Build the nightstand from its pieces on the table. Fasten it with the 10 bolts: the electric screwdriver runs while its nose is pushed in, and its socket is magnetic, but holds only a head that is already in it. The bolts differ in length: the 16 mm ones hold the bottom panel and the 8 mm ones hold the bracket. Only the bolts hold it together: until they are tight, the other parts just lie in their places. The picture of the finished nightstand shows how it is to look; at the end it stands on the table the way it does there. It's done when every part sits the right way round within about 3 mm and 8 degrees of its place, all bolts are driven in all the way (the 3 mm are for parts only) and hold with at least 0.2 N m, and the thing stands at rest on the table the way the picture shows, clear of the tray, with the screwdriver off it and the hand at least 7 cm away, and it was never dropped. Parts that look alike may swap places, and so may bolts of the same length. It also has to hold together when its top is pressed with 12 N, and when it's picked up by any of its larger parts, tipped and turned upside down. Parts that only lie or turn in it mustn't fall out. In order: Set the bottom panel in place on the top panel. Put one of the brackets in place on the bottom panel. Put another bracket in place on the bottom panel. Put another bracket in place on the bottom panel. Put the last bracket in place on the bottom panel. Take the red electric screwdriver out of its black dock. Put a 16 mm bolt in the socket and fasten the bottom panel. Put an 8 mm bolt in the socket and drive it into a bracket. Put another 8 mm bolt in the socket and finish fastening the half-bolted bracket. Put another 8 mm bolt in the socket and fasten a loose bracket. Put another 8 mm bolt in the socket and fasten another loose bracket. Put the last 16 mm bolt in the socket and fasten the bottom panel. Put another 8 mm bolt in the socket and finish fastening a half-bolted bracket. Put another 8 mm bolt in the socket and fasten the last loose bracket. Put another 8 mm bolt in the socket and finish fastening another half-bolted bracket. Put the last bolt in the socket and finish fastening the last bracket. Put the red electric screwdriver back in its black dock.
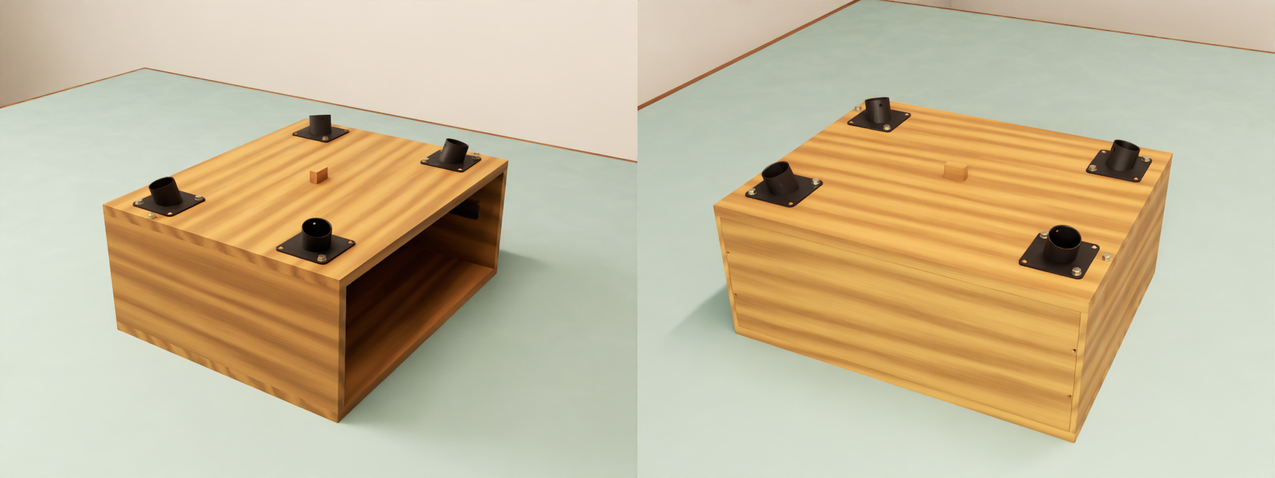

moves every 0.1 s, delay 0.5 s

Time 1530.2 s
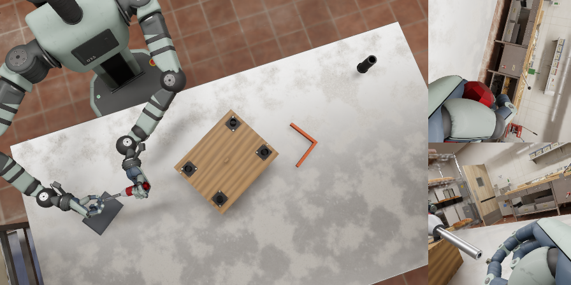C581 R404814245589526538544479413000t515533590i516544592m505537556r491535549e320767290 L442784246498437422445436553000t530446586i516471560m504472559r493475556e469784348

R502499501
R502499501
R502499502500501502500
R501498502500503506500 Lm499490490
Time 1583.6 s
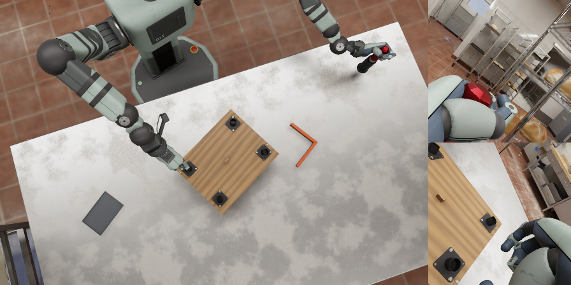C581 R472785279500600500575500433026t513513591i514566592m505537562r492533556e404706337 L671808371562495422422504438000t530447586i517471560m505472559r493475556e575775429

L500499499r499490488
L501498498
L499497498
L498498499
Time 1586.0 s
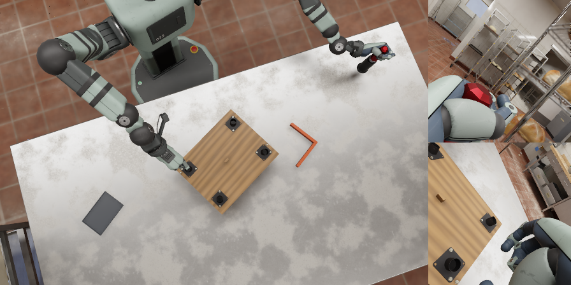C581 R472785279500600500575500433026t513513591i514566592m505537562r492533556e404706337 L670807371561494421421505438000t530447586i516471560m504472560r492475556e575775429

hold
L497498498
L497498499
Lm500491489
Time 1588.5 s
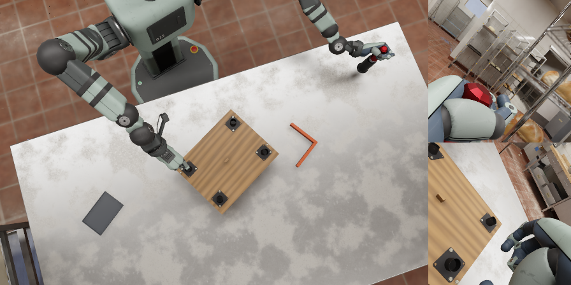C581 R473785279500600500575500433026t513513591i514566592m505537562r492533556e404706337 L670807371561493421421505439000t530447586i516471560m505472560r493475556e575775429

L499498502
hold
L498498503r499490487
L499497504
hold
L499497503
hold
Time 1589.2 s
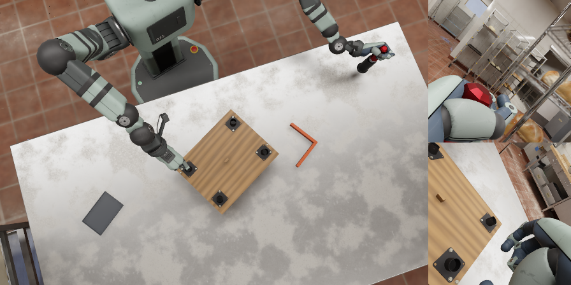C581 R473785279500600500575500433026t513513591i514566592m505537562r492533556e404706337 L670807371561493421421505439000t530447586i517471560m505472560r492475556e575775429

hold
Le500485484
Re501501496
Li501491487r500490487
Lt499499501i500498499m500497497r500496495
R499498501500500500500 Lt499509509i500499516m500497506r500498500
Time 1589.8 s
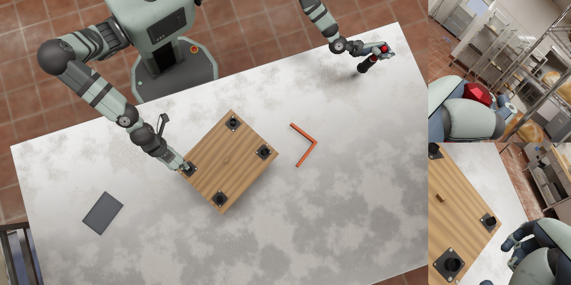C581 R473785278500600500575500433026t513513591i514566592m505537562r492533556e404706337 L670807372561492421421504439000t530447586i517471560m505472560r492475556e575775430

Lt495530519i502483539m499485530r499494519
Lt488547518i503452544m499460542r497470541
Lt489550510i502442529m499444537r495447542
Lt490535501i500458507m499452518r498441526
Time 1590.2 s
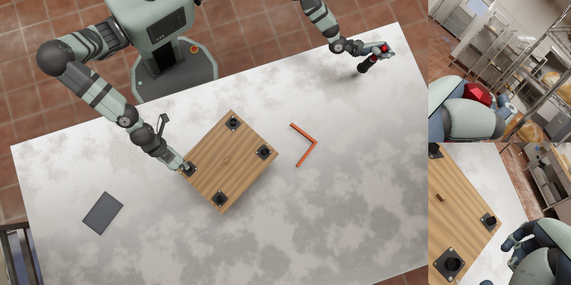C581 R472785278500600500575500433026t513513591i514566592m505537562r492533556e403706336 L670807372561492421421504438000t530447586i517471560m505472560r492475556e575772426

Lt492521497i498482497m500478503
Lt494511497i499493498m500489499
Lr500494499
Li500497499
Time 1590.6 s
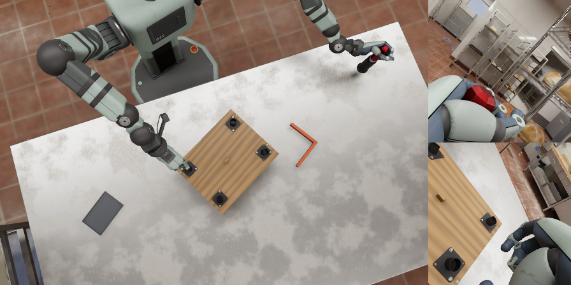C581 R473785279500600500575500433026t513513591i514566592m505537562r492533556e403706336 L670807373561492421422504438000t526471604i518457598m504460588r492470576e575771427

hold
hold
hold
hold
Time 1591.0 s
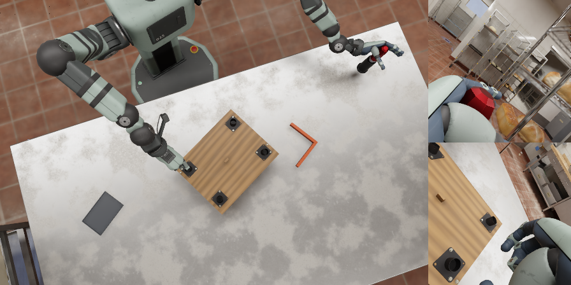C581 R473785278500600500575500433026t513513591i514566592m505537562r492533556e404706336 L670807373561493421421505438080t514507604i518414605m503415606r490413603e575771427

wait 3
L497499502
L495499504
L492499507
L489499509
L486500512
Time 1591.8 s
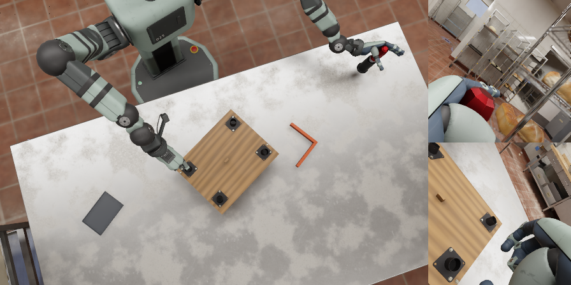C581 R472785278500600500575500433026t513513591i514566592m505537562r492533556e403706336 L670807372561493421421505439080t513511603i518411604m503411606r489410602e575771427

L484500516
L481500522
L478501527
L477501529
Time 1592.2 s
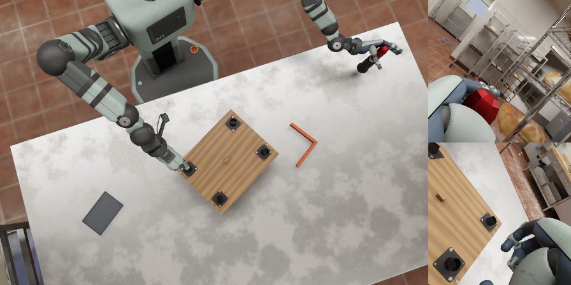C581 R472785278500600500575500433026t513513591i514566592m505537562r492533556e403706336 L669807374561493421421505438080t513511603i518411604m503411606r489410602e575770428

L478501528
L482501522e499495508
Re501501498 L487501514
L493500507e500499499
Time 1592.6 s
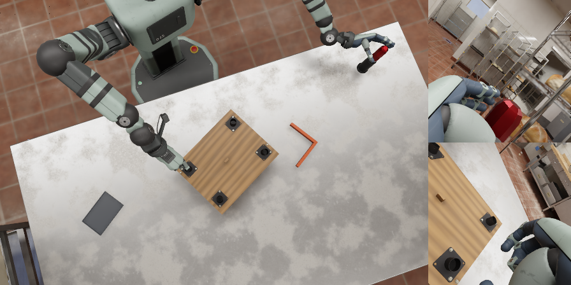C581 R472785278500600500575500433026t513513591i514566592m505537562r492533556e403706336 L661808382561493421421505438080t513511603i518411604m503411606r489410602e575766436

Re500506502
Le500498495
Re501505502
Le500498495
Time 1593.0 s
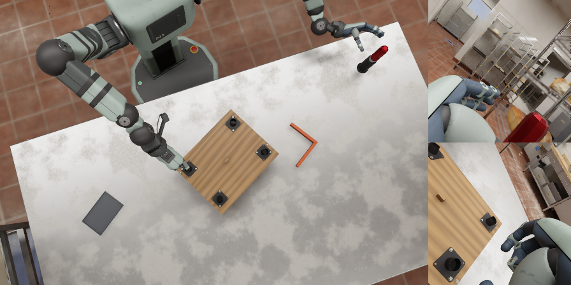C581 R472784279500600500575500433026t513513591i514566592m505537562r492533556e404705336 L654808393561493421421505438080t513511603i518411604m503411606r489410602e574763443

Re501504500
Le500498496
hold
hold
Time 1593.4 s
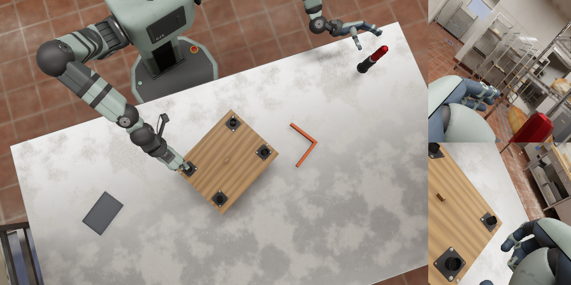C581 R473784278500600500575500433026t513513591i514566592m505537562r492533556e404706336 L653809394561493421421505438080t513511603i518411604m503411606r489410602e574763445

hold
hold
hold
hold
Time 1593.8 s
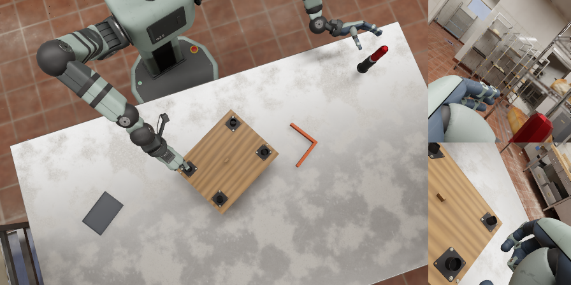C581 R472785278500600500575500433026t513513591i514566592m505537562r492533556e403706336 L653809394561493421421505438080t513511603i518411604m503411606r489410602e574763444

hold
hold
hold
hold
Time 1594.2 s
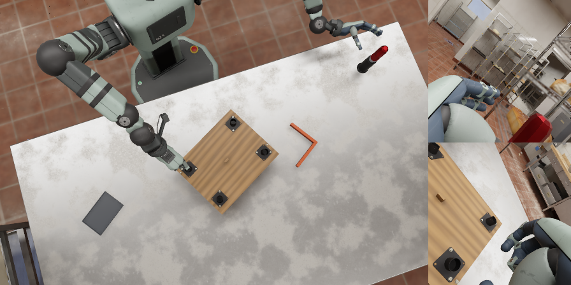C581 R472785278500600500575500433026t513513591i514566592m505537562r492533556e403706336 L653809394561493421421505438080t513511603i518411604m503411606r489410602e574762444

hold
hold
hold
hold
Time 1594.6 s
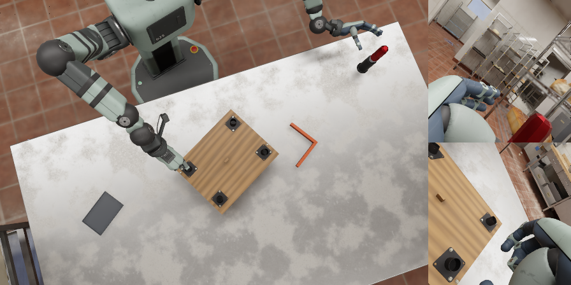C581 R472785278500600500575500433026t513513591i514566592m505537562r492533556e403706336 L653809394561493421421505438080t513511603i518411604m503411606r489410602e574762444

done
